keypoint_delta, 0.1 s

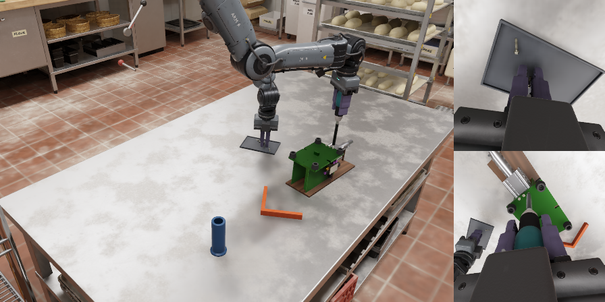R 383 585 1203, 0 100 0, 26 0 -97, 34. L 163 841 1401, 0 100 0, -99 0 11, 10. Base. Camera 1616, 1 53 85, 100 -1 0

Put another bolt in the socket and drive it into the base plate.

R500504500502500491498500509 L500501500496499500504499499 B500500500
